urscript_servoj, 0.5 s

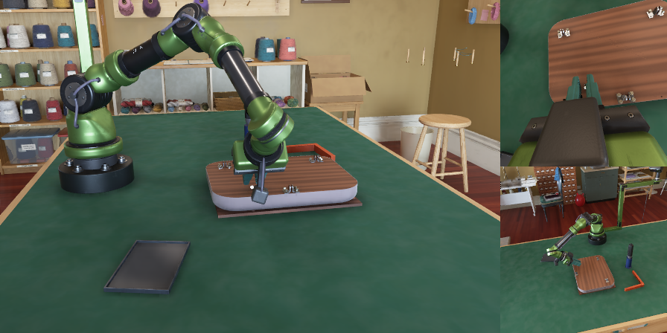R joints 24 60 -41 77 4 135 144, 341 -224 67, -2 76 -65, 100 2 0, 14. Camera 200 -1078 375, 15 94 -32, 99 -16 -1
servoj([0.4225, 1.0442, -0.7212, 1.3460, 0.0646, 2.3581, 2.5082])
rq_move(217)

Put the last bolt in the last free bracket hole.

servoj([0.7510, 1.1798, -0.2925, 1.0952, -0.3062, 2.6893, 2.4147])
